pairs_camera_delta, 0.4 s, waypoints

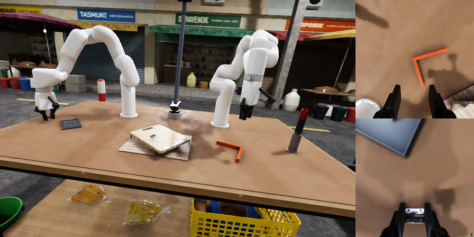R -802 -16 1026, -7 95 32, -43 26 -86, 32. L 317 -22 768, -7 95 32, -70 18 -69, 46. Camera 391, 7 -95 -32

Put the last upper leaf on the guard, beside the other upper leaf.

R: position x=+26 y=-20 z=-23 rotation rx=+0.4 ry=+6.0 rz=+4.7 grip=-12
